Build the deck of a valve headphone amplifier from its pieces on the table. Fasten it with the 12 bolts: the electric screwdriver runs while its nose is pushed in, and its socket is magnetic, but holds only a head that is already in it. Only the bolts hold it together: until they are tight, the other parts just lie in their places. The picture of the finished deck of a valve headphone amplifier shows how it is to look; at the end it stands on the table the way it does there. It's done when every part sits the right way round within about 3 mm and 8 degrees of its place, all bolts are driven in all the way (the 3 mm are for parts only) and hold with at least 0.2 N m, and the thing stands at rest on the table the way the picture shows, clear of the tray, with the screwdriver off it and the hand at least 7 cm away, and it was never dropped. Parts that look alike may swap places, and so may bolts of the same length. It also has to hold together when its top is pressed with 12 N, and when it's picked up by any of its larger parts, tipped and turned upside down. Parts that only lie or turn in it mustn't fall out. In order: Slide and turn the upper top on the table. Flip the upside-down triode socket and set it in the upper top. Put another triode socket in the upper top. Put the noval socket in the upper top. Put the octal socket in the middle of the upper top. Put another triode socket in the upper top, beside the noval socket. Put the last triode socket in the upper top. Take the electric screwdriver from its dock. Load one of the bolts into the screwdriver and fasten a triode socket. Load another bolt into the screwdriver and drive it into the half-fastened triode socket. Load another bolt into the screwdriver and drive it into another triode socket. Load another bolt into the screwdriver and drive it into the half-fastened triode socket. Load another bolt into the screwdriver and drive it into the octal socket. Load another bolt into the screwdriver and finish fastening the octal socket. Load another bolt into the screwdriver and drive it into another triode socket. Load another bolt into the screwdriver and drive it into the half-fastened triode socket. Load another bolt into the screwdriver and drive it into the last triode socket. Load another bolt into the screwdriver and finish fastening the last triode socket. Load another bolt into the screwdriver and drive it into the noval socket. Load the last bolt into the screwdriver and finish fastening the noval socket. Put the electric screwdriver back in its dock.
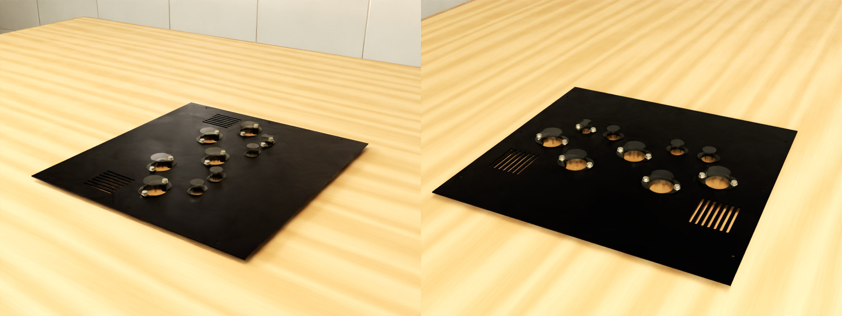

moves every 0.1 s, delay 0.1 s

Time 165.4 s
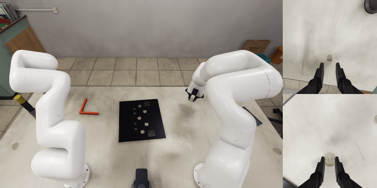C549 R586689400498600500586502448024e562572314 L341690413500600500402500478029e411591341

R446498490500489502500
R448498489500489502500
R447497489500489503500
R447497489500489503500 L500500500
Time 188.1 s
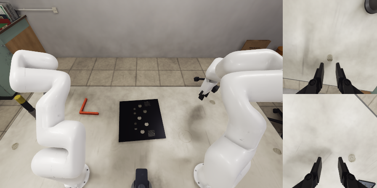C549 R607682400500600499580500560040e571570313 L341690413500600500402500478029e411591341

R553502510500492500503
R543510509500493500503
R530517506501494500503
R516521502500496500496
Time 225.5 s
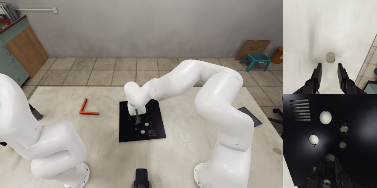C549 R494696369514599501402514490024e548575307 L314690322500600500401500484039e397568303

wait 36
R500501500
R500503500
R500505500
hold
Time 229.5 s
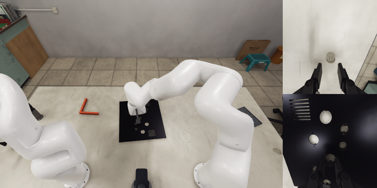C549 R494697369514599501402514490024e548575307 L314690322500600500401500484039e397568303

hold
R500500501
hold
hold
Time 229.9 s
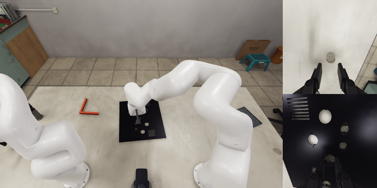C549 R494698369514599501402514490024e547575308 L314690322500600500401500484039e397568303

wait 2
R499500499500501501500e503500503
R498500499
R498500500500500501500
hold
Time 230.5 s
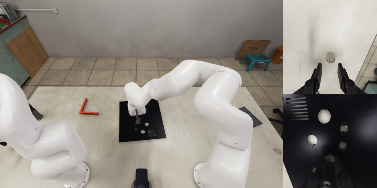C549 R494698369513599501401513491024e548575308 L314690322500600500401500484039e397568303

R499500500
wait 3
R499501500499500503500
R500502499499500507500
R501502500499500511500e515495504
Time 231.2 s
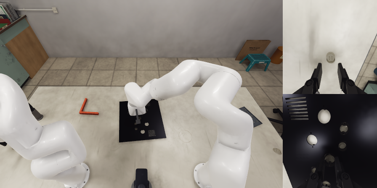C549 R494698369512599501401512490024e549575309 L314690322500600500401500484039e397568303

R501502500500500510500
hold
hold
hold
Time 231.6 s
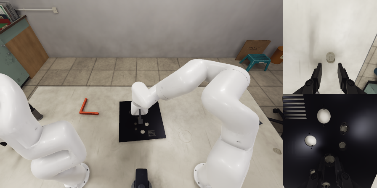C549 R494698369500600500400500490024e553573309 L314690322500600500401500484039e397568303

hold
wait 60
R500501500500500500514
hold
R500500500500500500510
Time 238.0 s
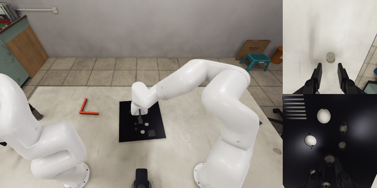C549 R494698369500600500400500490025e553574310 L314690322500600500401500484039e397568303

R501497500
R501491499500501500500
R500479499500503500500
R506471498500506500500
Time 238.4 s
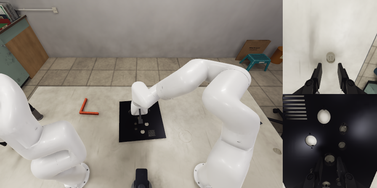C549 R494697369500600500400500491035e554573309 L314690322500600500401500484039e397568303

R523471495500512500500
R543482490499516499500
R552491488499518500500
R556496486500519500500
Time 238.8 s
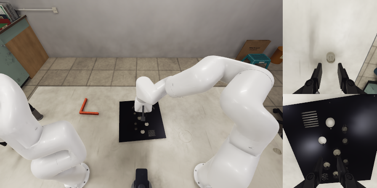C549 R503686367500600500400500506035e562567301 L314690322500600500401500484039e397568303

R558500485500519500500
R555499485500518500500
R554499486499518500500
R554498486499519500500
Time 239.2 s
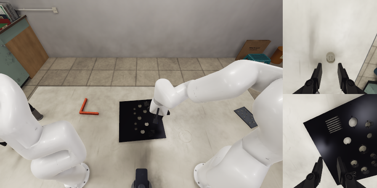C549 R526685361500600500405500531035e576563291 L314690322500600500401500484039e397568303

R554499484499519499500
R554500483500519499500
R555500484500518499500
R556498486500518500504
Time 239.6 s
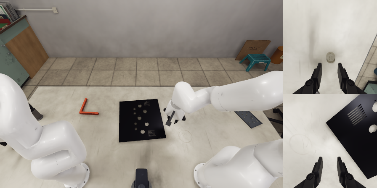C549 R548685354500600500417500556035e587563278 L314690322500600500401500484039e397568303

R557498485500519500500
R554499484499518499500
R555498485499518499500
R555496486500519499497
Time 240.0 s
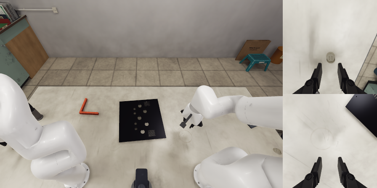C549 R571684348500600500434500575039e593567261 L314690322500600500401500484039e397568303

R556497487500519499500
R555498487499519499500
R554499488499518499500
R555499487500518499500
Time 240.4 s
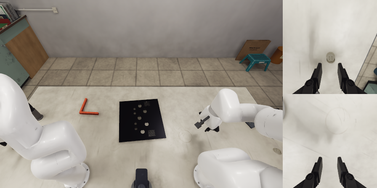C549 R593684342499600500456500590036e589571250 L314690322500600500401500484039e397568303

R557500485500518499500
R559500484500519499500
R559500483499519499500
R560500482499519499504
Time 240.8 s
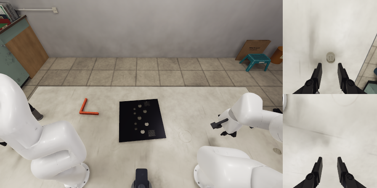C549 R615684336499600500480500598036e583570250 L314690322500600500401500484039e397568303

R558499482499518498500
R555499484500518498500
R557499485500519499500
R555499485500519499497
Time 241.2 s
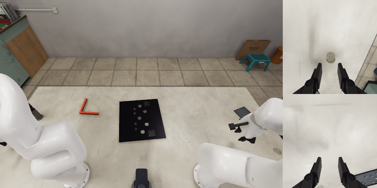C549 R639684329500600500507500600040e583567259 L314690322500600500401500484039e397568303

R555498484500519499500
R554498484500518499500
R555498485499518499500
R554498486499518499500
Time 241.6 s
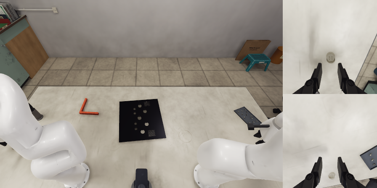C549 R661683323499600500533500594037e589564273 L314690322500600500401500484039e397568303

R554497486500519499500
R552500486500519499500
R543508489500516500500
R531516492500513500500
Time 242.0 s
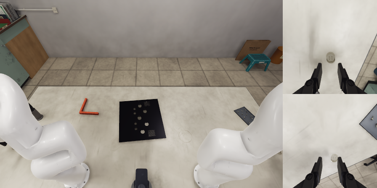C549 R683682317500600499557501582037e595566296 L314690322500600500401500484039e397568303

R517522496500508499500
R506520499
R501512501
hold
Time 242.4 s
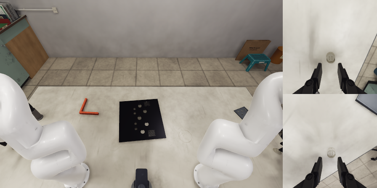C549 R691690315499600499567501575037e603572310 L314690322500600500401500484039e397568304

R499500501501500500500
hold
hold
R500500500
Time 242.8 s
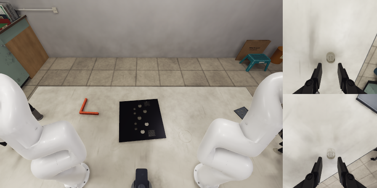C549 R691691315500600500567500574037e604572310 L314690322500600500401500484039e397568303

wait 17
L500502500500499500500
L499510499500495500500
L498517497500492500500
L499517497500494500500
L499513498500497501500
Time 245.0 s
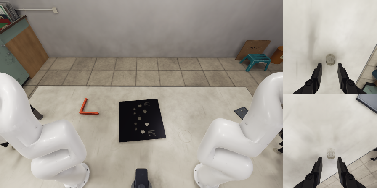C549 R691691315500600500567500574037e604572310 L313694322501600500402501478039e395570306

L500512499
L500512499500499500500
hold
L500502500
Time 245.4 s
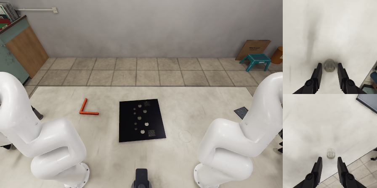C549 R691691315500600500567500574037e604572310 L313699321500600500403500475039e392572310

hold
hold
hold
L500500500500500500475
hold
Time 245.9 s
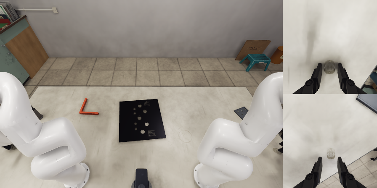C549 R691691315500600500567500574037e604572310 L313700321500600500403500475039e392572310

hold
hold
hold
hold
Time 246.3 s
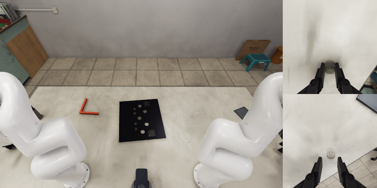C549 R691691315500600500567500574037e604572310 L313700321500600500403500475025e392572310

hold
hold
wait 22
L500499500
L500492500
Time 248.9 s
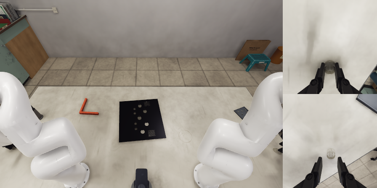C549 R691691315500600500567500574037e604572310 L313700321500600500403500475024e392572310

L500481501500501500500
L506472502500508500500
L517470504500516499500
L534479506500522499500
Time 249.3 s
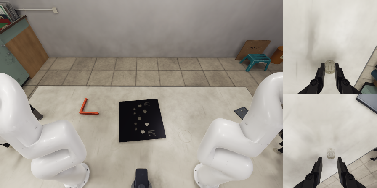C549 R691691315500600500567500574037e604572310 L315692322500600501402500482024e396569305

L547489508500526498500
L555499507500527498500
L556499508500528499500
L556501508500527498500
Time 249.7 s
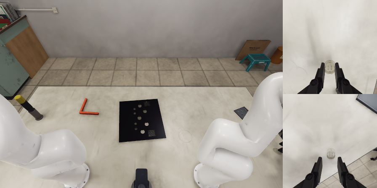C549 R691691315500600500567500574037e603572310 L333688324501600501402501518024e405564286

L556500508501527498500
L556500506501527498500
L557500505501527498500
L556500505501527498500
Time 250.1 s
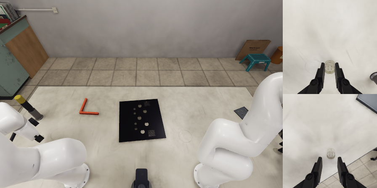C549 R691691315500600500567500574037e604572310 L357688327503600501416502554024e412565267

L554500504501526498500
L556499505501527498500
L555499505501526498500
L557499507502527498500
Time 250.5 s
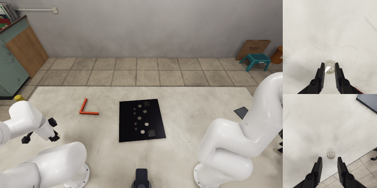C549 R691691315500600500567500574037e604572310 L379687329505600501442502581024e417570251

L556499509502526498500
L557499509502527498500
L557499508502527498500
L556500507502527498500
